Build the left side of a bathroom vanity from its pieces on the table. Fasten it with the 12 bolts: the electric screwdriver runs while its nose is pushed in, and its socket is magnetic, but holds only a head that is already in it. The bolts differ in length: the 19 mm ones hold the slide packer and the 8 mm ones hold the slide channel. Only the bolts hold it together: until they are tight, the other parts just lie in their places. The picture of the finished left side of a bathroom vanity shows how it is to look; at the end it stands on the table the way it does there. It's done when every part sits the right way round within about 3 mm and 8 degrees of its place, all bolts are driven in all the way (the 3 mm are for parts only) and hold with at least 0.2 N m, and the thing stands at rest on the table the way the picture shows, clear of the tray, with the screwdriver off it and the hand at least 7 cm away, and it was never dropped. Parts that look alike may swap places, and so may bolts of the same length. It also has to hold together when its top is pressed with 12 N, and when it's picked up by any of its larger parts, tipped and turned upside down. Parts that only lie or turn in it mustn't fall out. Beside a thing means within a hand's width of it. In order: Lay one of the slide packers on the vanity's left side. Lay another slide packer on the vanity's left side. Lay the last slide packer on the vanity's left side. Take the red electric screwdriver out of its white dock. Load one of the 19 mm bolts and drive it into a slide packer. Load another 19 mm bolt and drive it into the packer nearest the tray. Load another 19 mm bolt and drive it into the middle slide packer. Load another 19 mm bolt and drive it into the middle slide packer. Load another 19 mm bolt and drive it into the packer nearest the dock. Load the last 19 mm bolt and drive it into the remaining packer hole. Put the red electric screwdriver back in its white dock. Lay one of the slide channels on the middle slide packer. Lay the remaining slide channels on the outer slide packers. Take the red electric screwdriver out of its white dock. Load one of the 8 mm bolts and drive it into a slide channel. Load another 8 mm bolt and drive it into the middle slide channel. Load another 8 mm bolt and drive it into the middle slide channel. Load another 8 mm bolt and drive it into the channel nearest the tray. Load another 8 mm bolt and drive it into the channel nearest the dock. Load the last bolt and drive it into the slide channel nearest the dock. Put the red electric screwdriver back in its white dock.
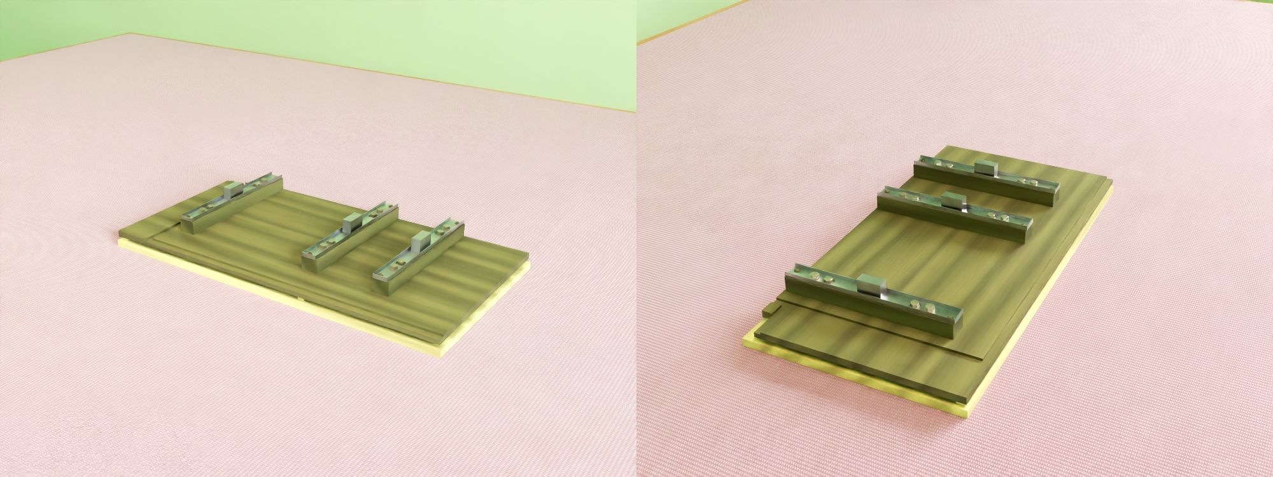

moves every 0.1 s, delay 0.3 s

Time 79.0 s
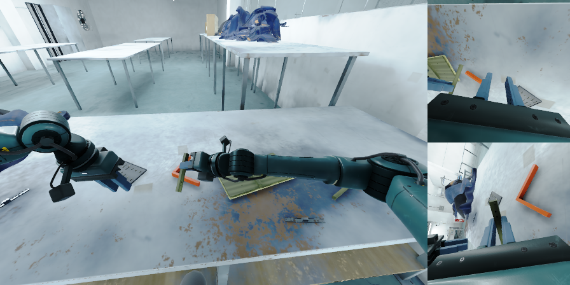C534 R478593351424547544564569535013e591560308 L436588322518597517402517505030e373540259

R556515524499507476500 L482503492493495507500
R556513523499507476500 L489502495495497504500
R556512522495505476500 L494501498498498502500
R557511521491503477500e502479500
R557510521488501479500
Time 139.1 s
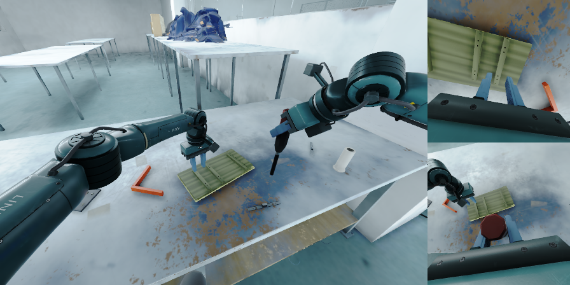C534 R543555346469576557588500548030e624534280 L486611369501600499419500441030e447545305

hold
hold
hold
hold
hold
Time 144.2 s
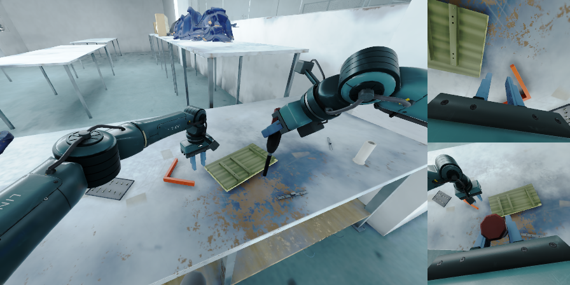C534 R538554343467576556586500551030e622532283 L486610369501600499419500441030e447545305

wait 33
L500500500500500500480
R494499503 L495500499500496500500
R486498507 L488501498500491500500
R473498513500499500500 L475502496500482500500
R462497519500498500500 L464503494500474500500
R454498523500498500500 L454503493500467500500
R451499525500498500500 L449504493500463500500
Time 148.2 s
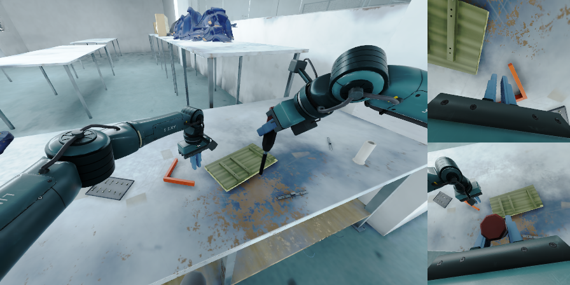C534 R534554345467576556586500551030e620532286 L482610368501600499425500434010e444545305

R450499526500498500500e456492533 L447504492500461500500
R450497527500498500500 L448504491500460500500
R451496526501498500500 L448504491500460500500
R454498523501498500500 L448503493500460499500
R461499519 L448503493500460500500
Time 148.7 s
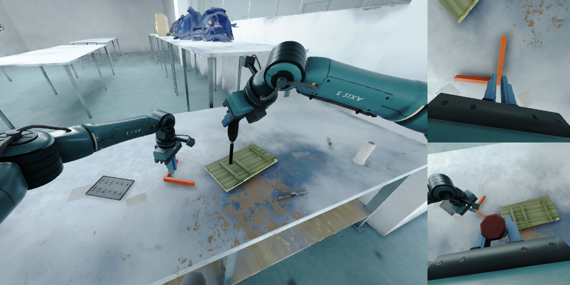C534 R510553358465577554584500555030e601529304 L458612364501600500478500402010e421543301

R469500516500499501500 L448503493500460500500
R476501512 L447504492500460500500
R482502508 L446504491500460500500
R488502505 L446504489499461500500
R493502502 L446503489499461500500
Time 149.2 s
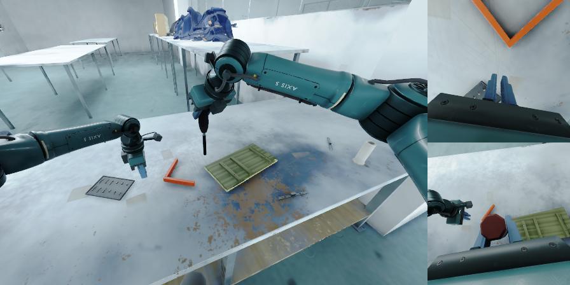C534 R489553368463577553582500557030e579527313 L430614360501600501549500413010e403543293

L451503491500464500500
R499500500 L456503494500467501500e487498488
R500499500e500497499 L465507495500474501500
L475511497500482500500
L486513498500490500500
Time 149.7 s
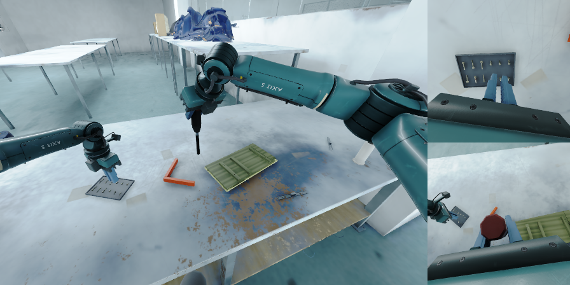C534 R484554370463576553582500557030e573527315 L403616355501600501593499463010e391543283

L494514499
L499509501
L501504500
hold
hold
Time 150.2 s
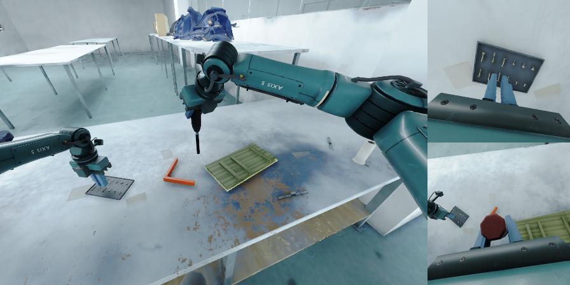C534 R484554370463576553582500557030e573526315 L394622354500600500599500486010e389544282

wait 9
L500501500
L500504499
L500508499
L500509499
L500507500
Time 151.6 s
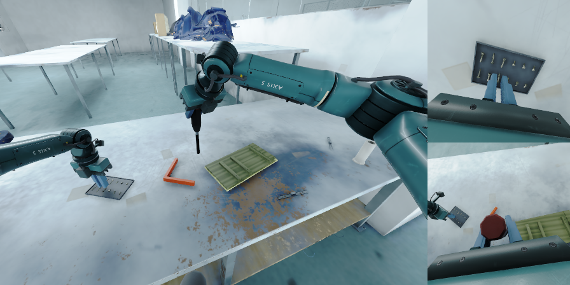C534 R484554370463576553582500557030e573526315 L394622354500600500599500486010e389545282

L501506500
L501505501
hold
hold
L500501500500500500490
